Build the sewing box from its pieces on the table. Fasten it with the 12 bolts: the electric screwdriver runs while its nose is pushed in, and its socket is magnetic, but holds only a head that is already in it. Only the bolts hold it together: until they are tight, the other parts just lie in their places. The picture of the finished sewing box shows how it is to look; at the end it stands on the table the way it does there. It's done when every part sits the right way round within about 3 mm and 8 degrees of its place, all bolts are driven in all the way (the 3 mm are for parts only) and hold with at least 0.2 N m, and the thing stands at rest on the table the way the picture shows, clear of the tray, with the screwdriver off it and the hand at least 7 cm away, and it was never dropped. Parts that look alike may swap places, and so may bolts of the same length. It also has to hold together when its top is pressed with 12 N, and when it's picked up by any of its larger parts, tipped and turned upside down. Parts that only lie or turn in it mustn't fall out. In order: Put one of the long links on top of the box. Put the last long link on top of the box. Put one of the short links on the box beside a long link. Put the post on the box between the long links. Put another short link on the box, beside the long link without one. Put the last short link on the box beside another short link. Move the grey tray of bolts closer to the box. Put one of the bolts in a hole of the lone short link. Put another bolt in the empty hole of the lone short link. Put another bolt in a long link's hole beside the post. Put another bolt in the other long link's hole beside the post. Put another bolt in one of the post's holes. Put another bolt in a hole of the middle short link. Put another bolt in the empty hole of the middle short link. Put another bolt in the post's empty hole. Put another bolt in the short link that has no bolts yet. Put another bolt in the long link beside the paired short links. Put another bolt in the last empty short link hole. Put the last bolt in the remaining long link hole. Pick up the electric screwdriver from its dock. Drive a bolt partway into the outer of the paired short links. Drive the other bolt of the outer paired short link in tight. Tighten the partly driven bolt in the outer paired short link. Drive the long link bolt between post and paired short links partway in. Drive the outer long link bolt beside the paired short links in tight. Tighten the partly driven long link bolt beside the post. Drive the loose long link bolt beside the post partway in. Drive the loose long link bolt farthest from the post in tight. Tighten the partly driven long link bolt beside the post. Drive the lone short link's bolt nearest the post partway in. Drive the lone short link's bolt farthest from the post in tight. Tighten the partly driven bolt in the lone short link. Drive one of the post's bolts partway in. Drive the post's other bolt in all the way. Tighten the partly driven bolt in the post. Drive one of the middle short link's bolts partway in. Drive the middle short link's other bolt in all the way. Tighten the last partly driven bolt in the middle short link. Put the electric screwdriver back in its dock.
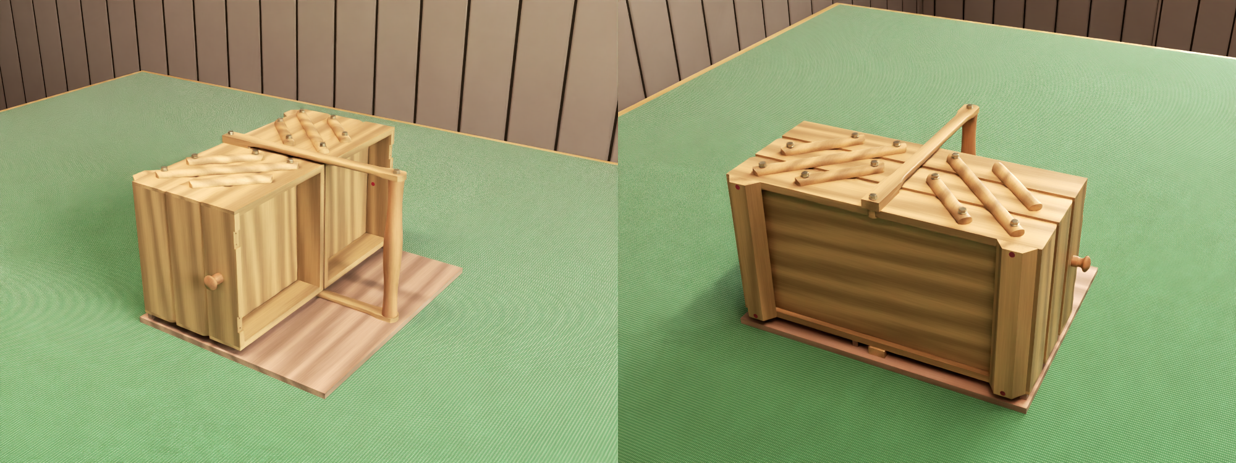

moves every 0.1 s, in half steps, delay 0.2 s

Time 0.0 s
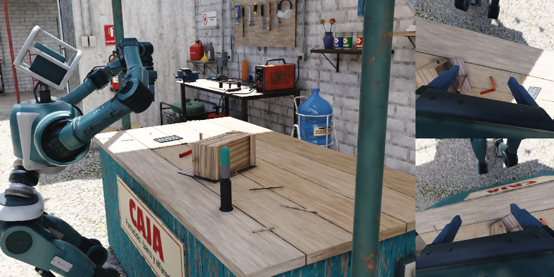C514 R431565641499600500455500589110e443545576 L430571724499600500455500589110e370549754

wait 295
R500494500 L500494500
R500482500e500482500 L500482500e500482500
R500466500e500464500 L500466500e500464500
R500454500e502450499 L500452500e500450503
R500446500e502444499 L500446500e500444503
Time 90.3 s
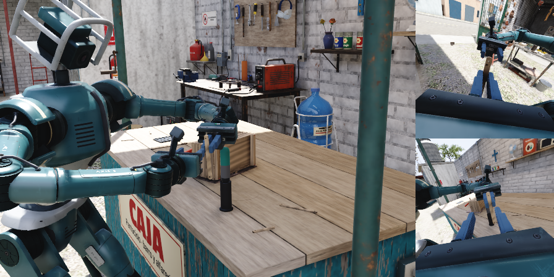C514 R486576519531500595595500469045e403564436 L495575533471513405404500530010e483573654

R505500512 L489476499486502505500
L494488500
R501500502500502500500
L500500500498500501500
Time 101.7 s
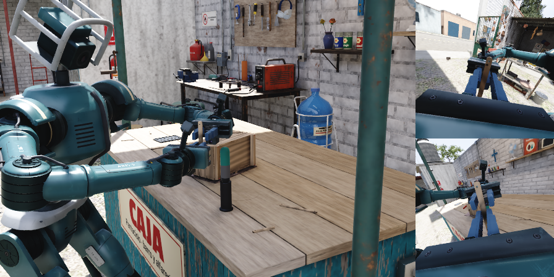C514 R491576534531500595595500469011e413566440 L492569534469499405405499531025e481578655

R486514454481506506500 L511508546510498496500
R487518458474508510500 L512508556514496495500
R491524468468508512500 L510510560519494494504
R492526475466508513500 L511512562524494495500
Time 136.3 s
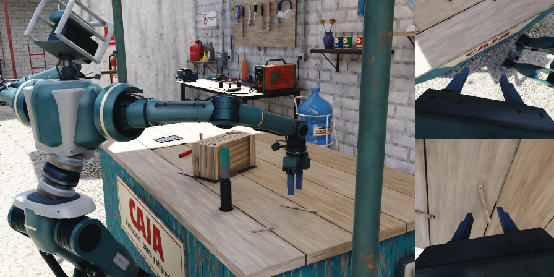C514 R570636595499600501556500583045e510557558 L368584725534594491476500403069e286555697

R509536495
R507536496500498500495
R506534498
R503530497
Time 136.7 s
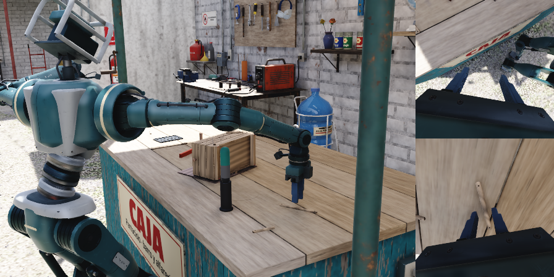C514 R572644593499600501555500583028e511560562 L368584725534594491476500403069e286555697

R502526499
R502520499
hold
hold
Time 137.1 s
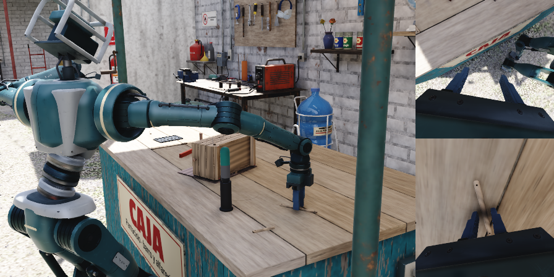C514 R572649593499600501555500583028e512563565 L368584725534594491476500403069e286555697

hold
R500502500500500500472
hold
hold
hold
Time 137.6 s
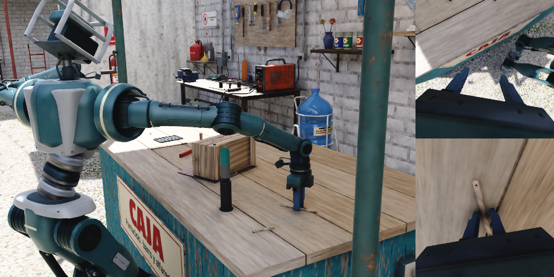C514 R572649593499600501555500583016e512563565 L368584725534594491476500403069e286555697

hold
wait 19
R500500500 L502500499500500500505
R500490500 L506500498499500496500
R498476501 L512498495499502493500
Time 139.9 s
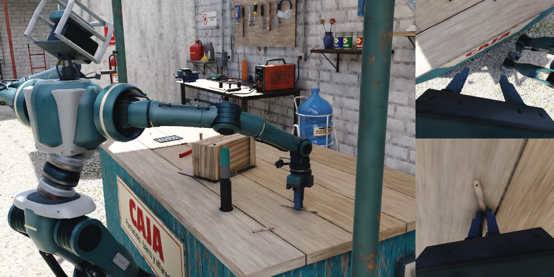C514 R572649593499600501555500583011e512563565 L368584725534594491476500403073e286555697

R486456512503500503500 L519496494498504489500
R470442523507500508500 L526496493497506484500
R448442540509500513500 L533496492493506480500
R428452555511500519500 L537494491493506477505
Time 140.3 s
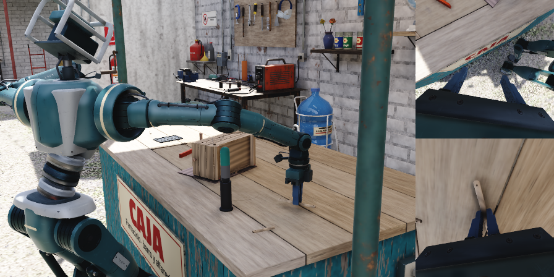C514 R569641596497600503555500583011e511559560 L372584723541590489474500404074e286556697

R416458562514500522500 L540494489493506477500
R413460565515500524500 L541494486492508475504
R412462563515500524500 L539494484492508475500
R411462562515500524500 L538494488492506475503
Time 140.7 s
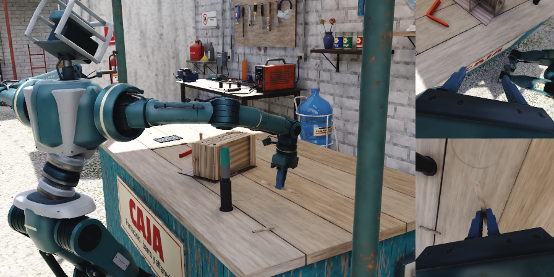C514 R553632608483598512555499583011e509557554 L380583721555582482469499405082e287557697

R412460563515500524500 L539494487492506475500
R413458565514500525500e500490500 L538492486492508475504
R412458566514500525500 L538492486492508475500
R411458565514500522500 L538494486492506475500
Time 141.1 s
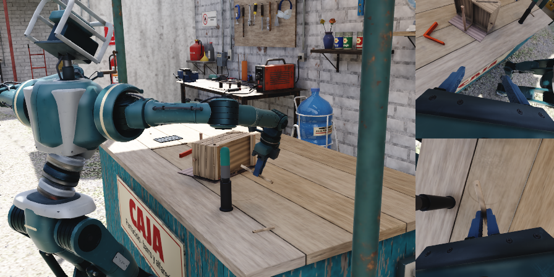C514 R535624621467592522555500583011e509556553 L388581718567570474464500407089e287557698

R412458563514500522500 L538494486490506477500
R413456565517500522500 L539492487490508477506
R413456565515500524500 L538490488489508475500
R415458564515500524500e504492517 L538490488489508475503
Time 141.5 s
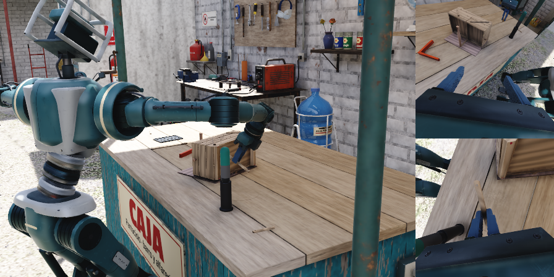C514 R517615635453583531555500583011e509555554 L397580715576555466459500409095e289559700

R415456566515500524500 L538490486489506478500
R415456566514500522500 L538492486489506478503
R413456565514500522500 L538492488487508476500
R415456561516502521500e504494526 L536492490487508476503
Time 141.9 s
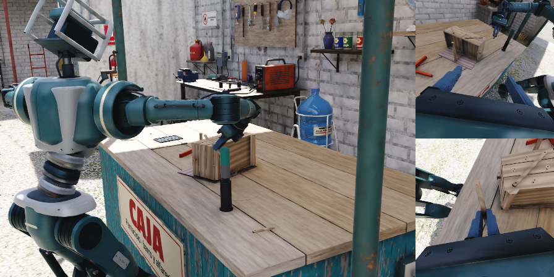C514 R498606649441570539555501583011e510554558 L405578712582539458454500411101e293561702

R418456558517502522500 L536492487489506478500
R419456560515500524500 L535490485489506478500
R418456561515500524500 L535490485489508478500
R416456562514500522500 L538492486487508479505
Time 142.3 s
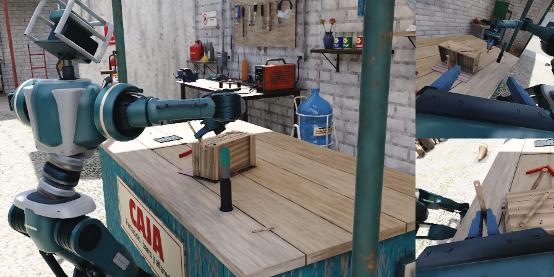C514 R481597661431556546556500583011e511554564 L412576710585521451450500414104e298566706

R418454561516500521500e504498547 L539492484487506482500e532520515
R416452562517500522500 L540492481488504484500
R418452561515502524500 L537496484492504488500
R418452561514502522500 L534498484495502491500
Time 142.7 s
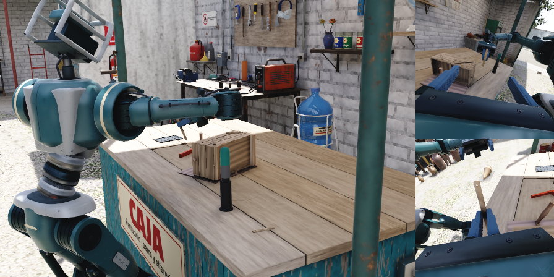C514 R463588675423539551555500583011e513554575 L420574706584505446446499416109e305571709

R425454557514500519500 L528496483498502494500
R431460552513500518500e495512558 L524498482
R449470539510502515500 L521498487499500498500
R466480525506502510500 L518500490
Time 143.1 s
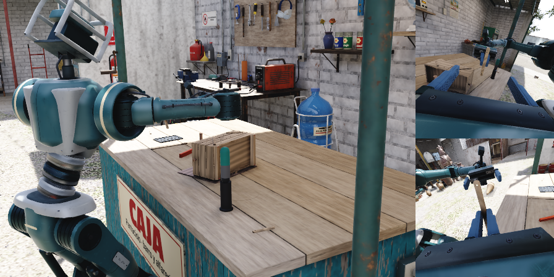C514 R447578687419522554555500583011e512557587 L427574703583500444444500417109e310574710

R485492510504500505500 L510500494
L505500496
hold
hold
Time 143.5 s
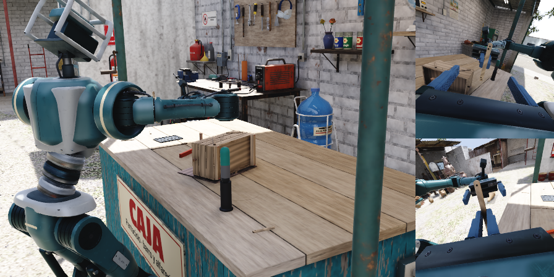C514 R442576690418516555556500583011e511558591 L429574701583499444444499417109e311574711

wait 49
R507502499497502497500 L498500501501500502500
R517506498493506492500 L494502502503498503500
R533510495488510484500 L490502504504498505500
R547516490483512475500 L490502504504498505500
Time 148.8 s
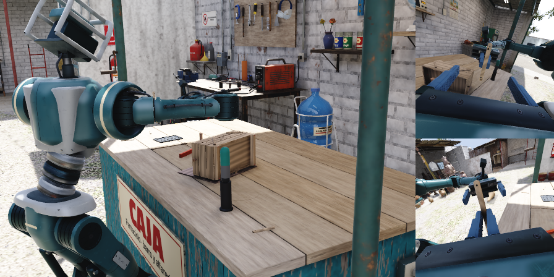C514 R444576690419518556557500582011e512557590 L429574701583500444444499417109e311574711

R557516490479514473500 L488502505504498507500
R560518490476516473500 L484506506505498509500
R560518490476516473500 L480506507506496510500
R562518489476516473500 L475506508508496512500
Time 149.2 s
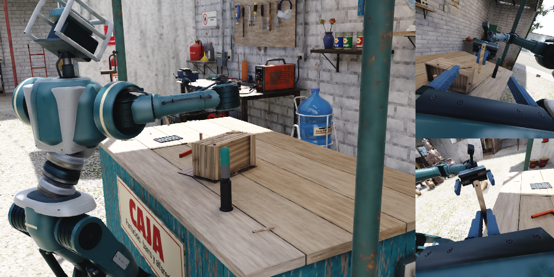C514 R454579688429538559564501577011e511545585 L426575702584505446446499416109e308571710

R563518487476516473500e485438492 L474504510508496512500
R563518487475518474500 L475504511508496512500
R562516489475520477500 L477506510506496513500
R562516489474522480500e489466499 L477504510508496515500
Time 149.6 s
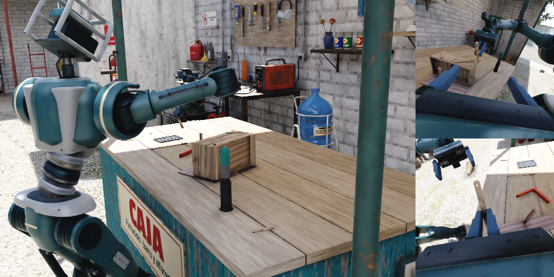C514 R467583686445560558573500569011e509533583 L421576704585515449448500414109e303567709

R560514487476524481500e494482500 L474504510508496515500
R559514486476526481500e497492500 L474504510509496513500
R556512485478528484500e500498500 L474504510508496512500
R555514487478528487500e500502503 L475506511506496513500
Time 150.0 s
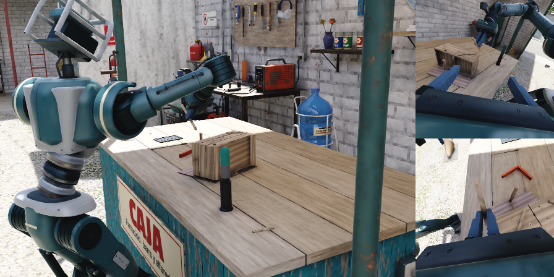C514 R479586683464577553583500556011e507529582 L416577706584526453451499413109e299563707

R555514487478530490500 L477506510506496513500
R555514487479532492500e498502507 L475506508508496515500
R555510487481534493500 L474504510508496515500
R553512485482534495500e501502510 L475504508508496515500
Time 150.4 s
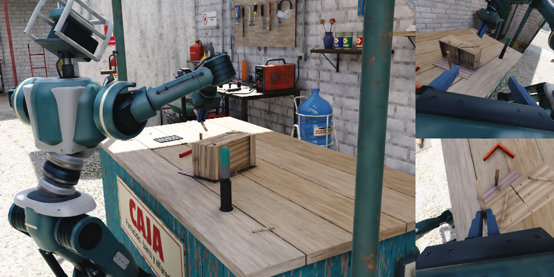C514 R491588680482587545593500537011e507528583 L411578708583536457454500411109e296561704

R550508488482534495500e502504511 L477504510506496513500
R548510488483534496500 L475504511506496513500
R545510487485536498500 L475506511506496513500
R545506487486536499500e499504511 L475506511508496515500
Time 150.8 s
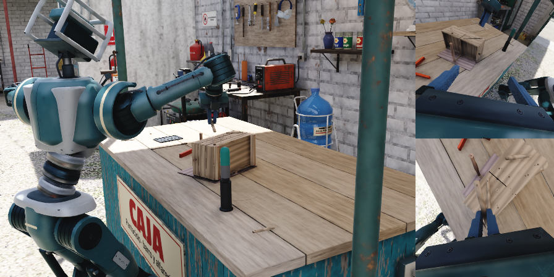C514 R501590677495593536599500513011e507529585 L406579710580546462457500410109e293558703

R545506487487536501500 L474506510508496515500
R542508487487536501500 L474506510505494514500
R538508488489536502500 L474504510505494514500
R538508488489536502500 L472506511505496514500
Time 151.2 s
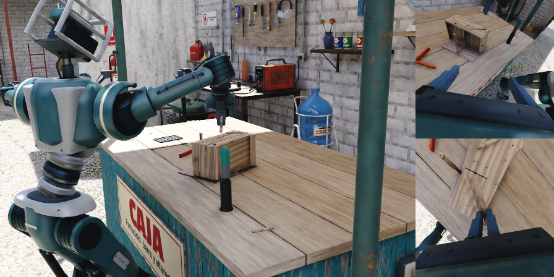C514 R510592675504596526599500487011e507529587 L400580713576556467459500409109e291557701

R539508490490536504500e502512514 L474506512506496513500
R539506490490538504500 L474506512508496515500
R536506490493538504500 L472504511506496516500
R533506492494538502500 L474504510505496514500
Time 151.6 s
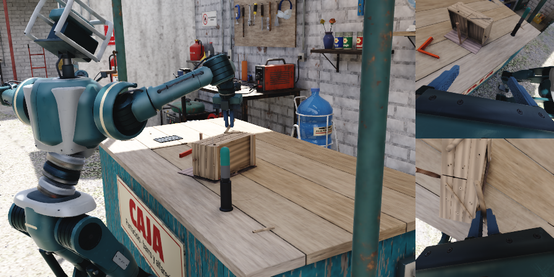C514 R518593673507598517592500461011e507531591 L394581715571565472463500407109e289556699

R533506492494538502500 L471504509505496514500
R532506491494538502500 L471504509505496514500
R532506491497538503500 L471504509505496514500
R530506492497538503500 L474504510505496514500
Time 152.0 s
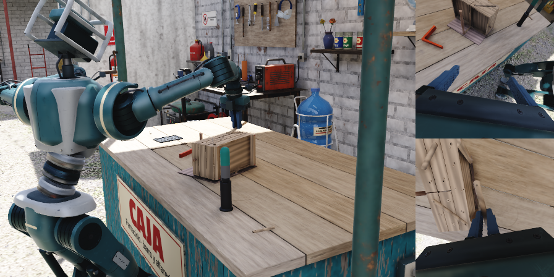C514 R525594671509599510578500437011e506531594 L388582717564573476466499406109e287556698

R530504492497538503500e504516510 L474504510505496514500
R530504492497538503500 L474504510505496514500
R529506491498538504500 L474504510505496514500
R529506493498538504500 L473502508506496516500
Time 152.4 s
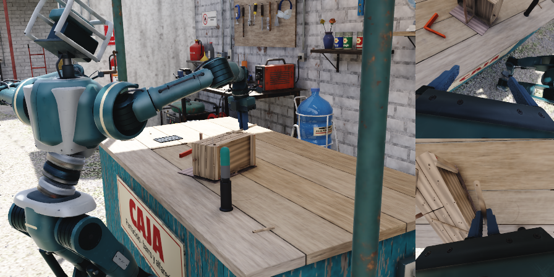C514 R532595670509600505557499418011e507534596 L383583719557580481469499405109e287555697

R530506492498538504500 L473502508505496514500
R530504492498538504500 L474504510505496514500
R527504492498538504500 L474506510505496514500
R529506493498538504500 L474504510505496514500
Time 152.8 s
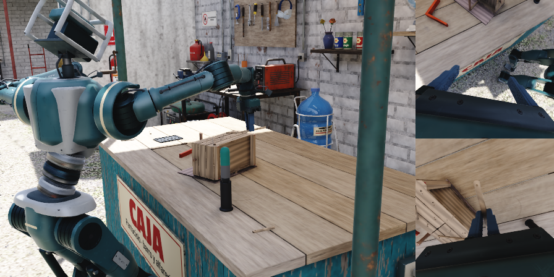C514 R538596669506600502533500405011e506535599 L377583721549586485472500404109e286555697

R529506493500538503500 L475504508503496513500
R529506493500538503500 L477502510502496511500
R529504493500538503500 L481502509502498511500
R527504495501536504500 L487502506502498509500
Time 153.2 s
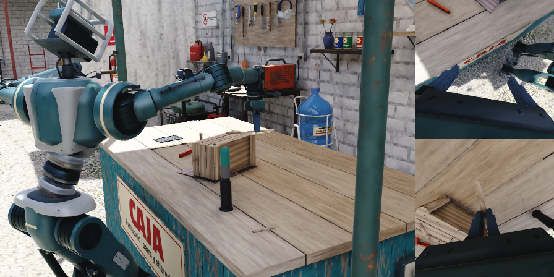C514 R544598668504600500505500400011e506538602 L372584723540591489475500403109e286554697

R523504496501530504500 L490502504502498506500
R516502497500520503500 L490502504501498504500
R509502498500510500500
R503500500500504500500 L498500501
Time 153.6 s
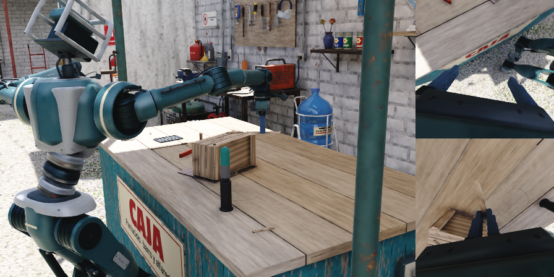C514 R550598667500600499481500402011e505540606 L369584724535593492476500403109e286554697

hold
hold
hold
hold
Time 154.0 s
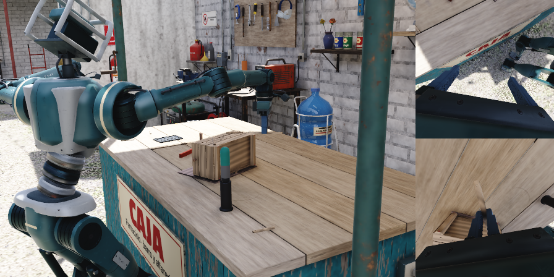C514 R551598667500600499478499402011e505541606 L368584725535593491476500403109e286554697

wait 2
B501501505
B503503518
B505507536
B507510552
L497502503500500500500 B508512560
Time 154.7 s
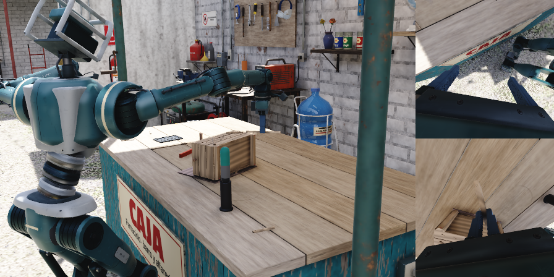C514 R547599677500600500483500401011e504541614 L362584725535594493481500402109e281554694

B508511561
B507510555
B506507541
B503504522
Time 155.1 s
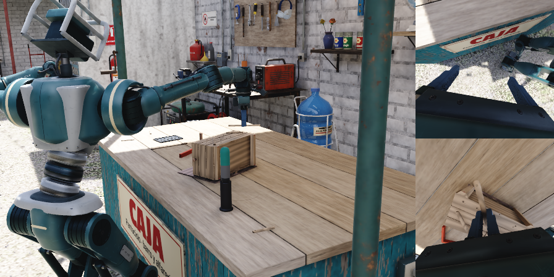C514 R528598710500600499500499400011e497541640 L338584726535594499499500400109e264554680

L503498497
L503498497
hold
hold
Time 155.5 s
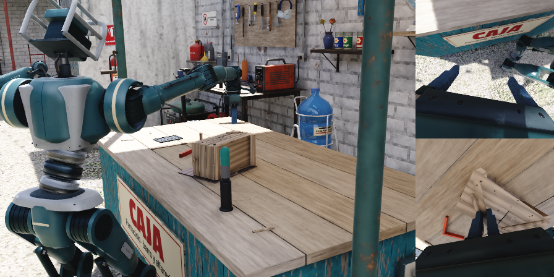C514 R524598716500600499504499400011e495541646 L333584725535594501502500400109e260554677

hold
hold
hold
hold
hold
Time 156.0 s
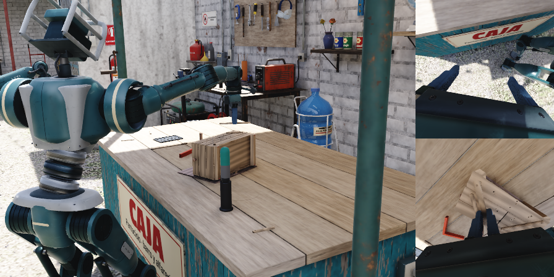C514 R524598716500600499504499400011e495541646 L333584725535594501502500400109e260554677

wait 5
R500502500
R500510500
R500520500
R500524503
R500524503
hold
